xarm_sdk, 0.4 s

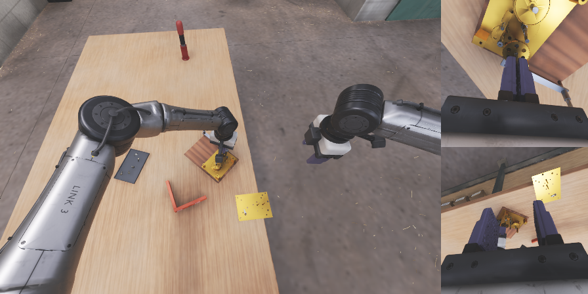R 450 -249 286, 1 0 -100, -100 0 -1, 49. L 559 2 79, -5 0 -100, 31 95 -2, 3. Base. Head 2 62. Camera 224 2 717, 47 2 -88, 3 -100 0
right.set_servo_cartesian([450.3, -249.5, 286.1, -179.7, 0.2, -90.1])
right.set_gripper_position(444)
left.set_servo_cartesian([559.3, 2.0, 78.9, -178.9, -2.7, 161.8])
left.set_gripper_position(24)
base.move(0.0, 0.0, 0.0)
head.move(2.0, 62.1)

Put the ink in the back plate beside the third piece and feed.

right.set_servo_cartesian([449.9, -249.4, 286.3, -179.7, 0.2, -90.1])
left.set_servo_cartesian([561.9, 3.1, 69.8, -177.6, -5.6, 163.8])
left.set_gripper_position(4)
head.move(1.8, 62.0)
